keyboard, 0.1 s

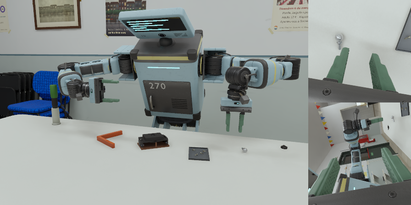R -166 171 1073, 95 0 -32, 0 100 0, 70. L 314 298 939, -1 100 0, -98 -1 20, 35. Base. Camera 397, 0 20 98, 100 0 0

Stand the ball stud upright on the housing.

L> d13 f5 s4 q2
